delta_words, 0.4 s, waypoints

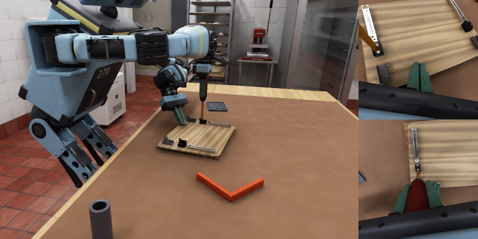R 103 276 1070, 0 100 0, -23 0 -97, 30. L 21 395 1036, 40 74 -54, -80 0 -60, 2. Base. Camera 426, 1 35 94, 100 -2 0

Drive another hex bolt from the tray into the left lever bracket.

R left 8 up 47 near 1 tipaway 4 ccw 5 tipright 1 close 30 L left 5 up 11 away 7 tipaway 0 close 2 B500500500
